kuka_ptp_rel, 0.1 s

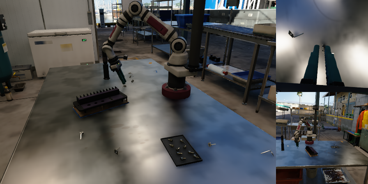R joints 30 45 100 -29 64 -8, 273 -206 40, -36 2 -93, 49 85 -17, 12. Camera 518 965 480, -25 -88 -40, -96 29 -2

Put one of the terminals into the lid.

PTP_REL {A1 0.23, A2 3.33, A3 -5.32, A4 -1.71, A5 7.40, A6 -3.21}
